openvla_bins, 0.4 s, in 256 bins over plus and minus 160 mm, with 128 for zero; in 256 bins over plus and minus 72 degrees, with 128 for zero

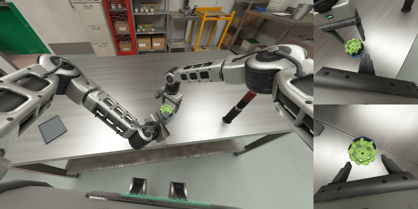R 75 10 614, 0 64 76, -69 -55 47, 88. L 47 83 520, 47 -11 87, 52 83 -18, 0. Base. Head 5 50. Camera 516, 0 -64 -77

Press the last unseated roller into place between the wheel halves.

126 127 129 128 128 128 204 128 128 128 128 128 128 0 128 128 128 128 128
